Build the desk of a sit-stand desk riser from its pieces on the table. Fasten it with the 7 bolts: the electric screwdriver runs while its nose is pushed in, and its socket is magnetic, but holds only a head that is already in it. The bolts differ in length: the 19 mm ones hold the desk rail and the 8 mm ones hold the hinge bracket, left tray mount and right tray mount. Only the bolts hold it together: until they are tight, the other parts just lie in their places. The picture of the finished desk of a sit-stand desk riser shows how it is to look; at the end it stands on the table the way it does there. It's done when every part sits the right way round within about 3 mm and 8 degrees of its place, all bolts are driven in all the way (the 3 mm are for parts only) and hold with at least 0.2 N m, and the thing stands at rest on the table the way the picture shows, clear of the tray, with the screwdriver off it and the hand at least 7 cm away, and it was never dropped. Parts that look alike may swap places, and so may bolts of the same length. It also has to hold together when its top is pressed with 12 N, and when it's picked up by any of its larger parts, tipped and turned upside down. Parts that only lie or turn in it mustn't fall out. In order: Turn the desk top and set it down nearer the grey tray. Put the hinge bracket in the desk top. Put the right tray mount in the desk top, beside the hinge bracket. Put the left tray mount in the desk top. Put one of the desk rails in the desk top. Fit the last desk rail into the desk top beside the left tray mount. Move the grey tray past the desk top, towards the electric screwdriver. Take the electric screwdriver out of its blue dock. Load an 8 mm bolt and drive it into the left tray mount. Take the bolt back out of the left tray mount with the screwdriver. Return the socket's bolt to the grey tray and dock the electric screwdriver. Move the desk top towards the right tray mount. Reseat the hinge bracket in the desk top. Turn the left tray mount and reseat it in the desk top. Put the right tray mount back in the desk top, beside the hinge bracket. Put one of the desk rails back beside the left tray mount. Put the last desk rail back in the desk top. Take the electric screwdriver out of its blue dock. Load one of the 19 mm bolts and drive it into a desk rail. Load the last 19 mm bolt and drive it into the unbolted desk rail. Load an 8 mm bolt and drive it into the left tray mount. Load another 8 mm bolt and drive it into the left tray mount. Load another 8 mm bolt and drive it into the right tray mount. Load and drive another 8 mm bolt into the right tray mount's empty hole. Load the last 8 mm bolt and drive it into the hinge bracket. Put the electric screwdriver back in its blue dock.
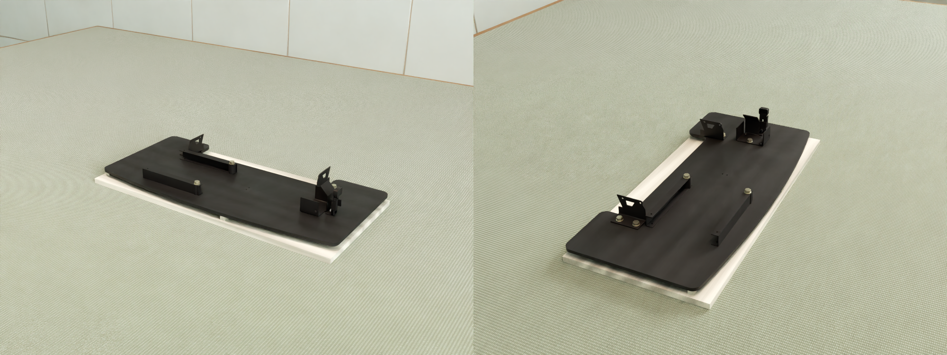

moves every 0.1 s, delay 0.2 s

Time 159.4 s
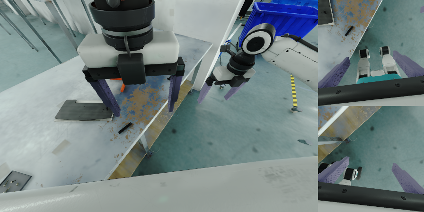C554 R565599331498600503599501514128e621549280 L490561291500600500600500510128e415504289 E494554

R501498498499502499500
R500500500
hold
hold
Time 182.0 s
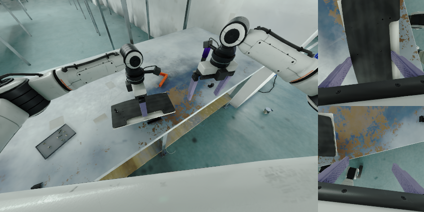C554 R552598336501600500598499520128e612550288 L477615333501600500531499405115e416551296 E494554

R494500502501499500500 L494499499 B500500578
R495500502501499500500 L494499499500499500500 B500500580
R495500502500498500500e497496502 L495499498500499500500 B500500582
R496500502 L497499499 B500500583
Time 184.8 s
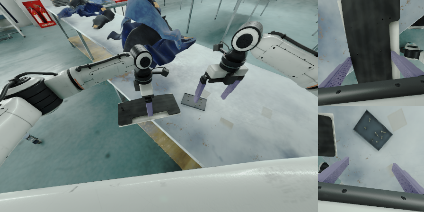C554 R561600332500600500599500513128e616550285 L486616335501600500523499403115e422552296 E494554

R508500495500502500500 L507498500500502500500 B480500500
R504499496 L504497499 B478500500
R502499498 L502498499 B486500500
R501501501 L502500502500500500500 B496500495
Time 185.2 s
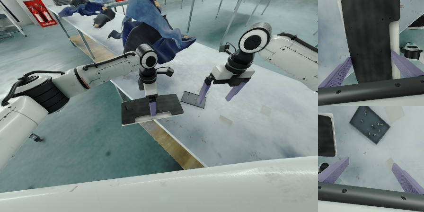C554 R565600330500600500600500510128e619549281 L489616335500600499520499402115e426552296 E494554

R505501500500501500500 L505501502499501500500 B501500486
R511500494500503500500 L512499501500503500500 B502500475
R516499489500505500500 L518498500501504500500 B501500463
R519500489500505500500 L520499501500505500500 B500500453
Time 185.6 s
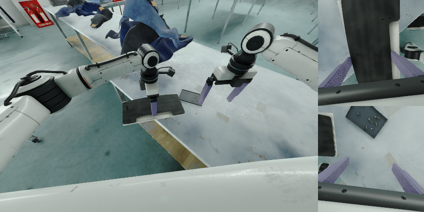C554 R567600329500600500600499508128e620549281 L491616335501600499519499402115e426552296 E494554

R519500489500504500500 L520499501500505500500 B500500444
R517500489500504500500 L518499500501504500500 B500500437
R514500490500504500500 L516499499501504500500 B500500431
R511500491499503500500 L513499499500503500500 B499500427
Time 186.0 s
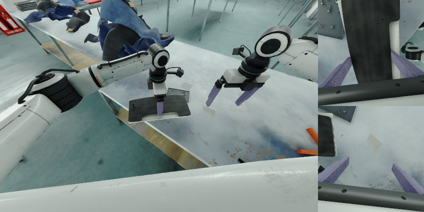C554 R574600324501600501600499501128e624547276 L500616336501600499512499401115e433551296 E494554

R509500493499502500500 L510499500500502500500 B499500424
R506500495500502500500 L507499500 B500500424
L503499500500501500500 B500500425
L499499500 B500500428
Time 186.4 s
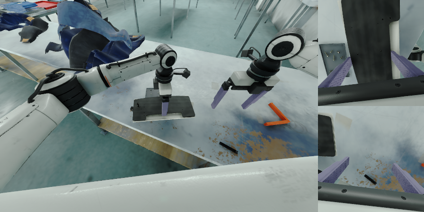C554 R579600321500600500600500497128e629545267 L505616336500600499508499400115e440551298 E494554

R497499502500499500500 L497499500500499499500 B500500434
R494499505500498500500 L493499500501498499500 B500500440
R491500507500497499500 L489499500500498500500 B500500448
R488500508500497499500 L486499500500497500500 B500500458
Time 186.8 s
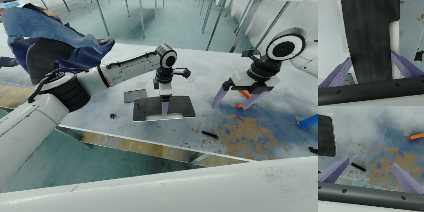C554 R578599321500600500600500497128e628545269 L505616336501600500508500400115e439551297 E494554

R486500509500497500500 L484499500500496500500 B500500468
R483500510500496500500 L481500500499496500500e483498500 B500500479
R482500511500495500500e487504519 L480499499499495500500 B500500490
R481500512500495500500 L480499499500495500500
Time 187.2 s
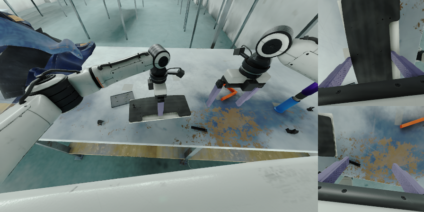C554 R573599325500600500600500502128e626547273 L498616336500600500513500401115e434552297 E494554

R484500509500496500500 L483499499500496500500
R490500505 L489500498
R495500503500499500500 L496499499499499500500
R499500501
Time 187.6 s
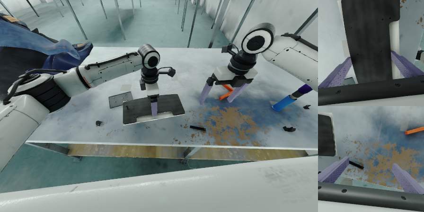C554 R566599329500600500600500509128e621549280 L491616336501600500519500402115e427551297 E494554

hold
hold
hold
hold
hold
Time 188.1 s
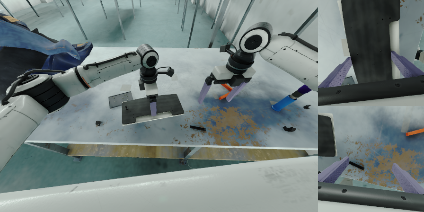C554 R565599330500600500600500509128e620549281 L490616336501600499520499402115e426551297 E494554

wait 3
L500503500
L499511499
L498518499
L498523499
L498524499500499500500
